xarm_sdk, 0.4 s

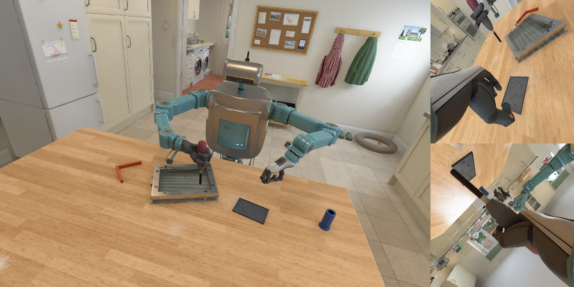R 721 -13 1024, 76 65 0, -65 76 -1, 0, tips 35 62 104, 20 35 71, 5 34 71. L 578 249 896, 0 1 -100, -62 79 1, 22, tips 16 -20 107, 17 -70 108, 6 -44 74. Base. Camera 1406 153 1501, -86 -18 -48, -26 96 10
right.set_servo_cartesian([721.3, -13.4, 1024.0, -92.5, 89.6, -52.0])
right.set_gripper_position(0)
right.move_thumb(35.5, 61.9, 103.6)
right.move_index(19.6, 34.8, 71.4)
right.move_middle(5.4, 34.4, 71.0)
left.set_servo_cartesian([577.8, 249.0, 896.4, 179.6, 0.0, -141.8])
left.set_gripper_position(193)
left.move_thumb(16.1, -20.3, 107.1)
left.move_index(16.7, -70.5, 108.1)
left.move_middle(6.1, -43.7, 74.4)
base.move(0.0, 0.0, 0.0)

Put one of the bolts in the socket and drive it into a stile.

right.set_servo_cartesian([721.1, -13.4, 1024.5, -131.0, 89.5, -90.5])
right.move_thumb(34.2, 65.5, 102.3)
right.move_index(20.7, 47.0, 55.8)
right.move_middle(4.5, 43.4, 56.0)
left.set_servo_cartesian([613.5, 235.4, 854.8, 179.8, 0.2, -159.4])
left.set_gripper_position(63)
left.move_thumb(17.6, -31.1, 106.2)
left.move_index(18.4, -60.3, 107.4)
left.move_middle(6.1, -43.6, 75.0)
